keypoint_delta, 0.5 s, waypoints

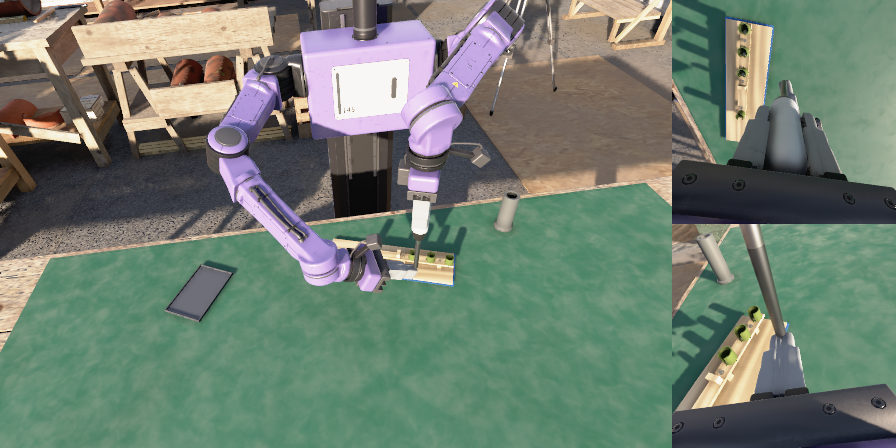R 114 697 578, 89 42 18, 20 0 -98, 0. L 127 533 580, 0 100 1, -25 1 -97, 32. Base. Camera 779, -5 68 73, 100 7 0

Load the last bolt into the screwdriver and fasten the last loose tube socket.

R500500501500500499500500499 L501499500520499533476499468 B500500500
